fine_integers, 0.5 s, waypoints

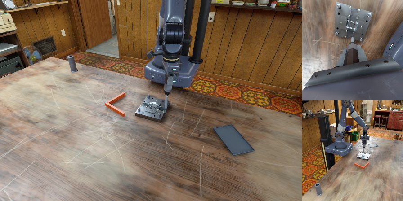R 348 115 911, 0 -1 -100, -84 -54 1, 29. Base. Camera 984 309 1318, -73 -32 -60, -41 91 2
34783,11452,91146,27466,-15025,35,2899,0,0,0

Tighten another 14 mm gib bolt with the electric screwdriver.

34947,11478,92412,27516,-15072,-10,0,0,0,0
